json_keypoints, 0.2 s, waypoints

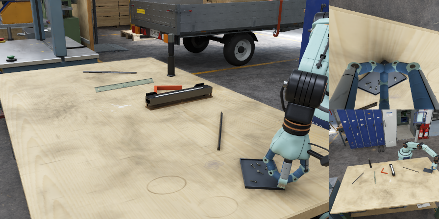R 572 317 16, 3 -12 -99, 95 -32 7, 0, tips 0 -8 132, 6 4 132, -7 4 131. Base. Camera 1174 863 489, -43 -84 -34, -89 46 -1
{"arm": {"points": [568.1, 331.2, 134.9, 562.2, 320.0, 15.2, 581.2, 313.6, 16.5], "thumb": [0.0, -7.6, 132.2], "index": [6.2, 3.9, 132.0], "middle": [-6.7, 4.0, 130.9]}, "base": [0.0, 0.0, 0.000]}

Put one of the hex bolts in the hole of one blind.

{"arm": {"points": [570.3, 325.8, 135.7, 562.5, 323.7, 15.5, 581.5, 317.3, 16.1], "thumb": [0.0, -6.6, 131.3], "index": [3.8, 2.2, 130.1], "middle": [-4.1, 2.6, 129.7]}, "base": [0.0, -0.2, 0.000]}
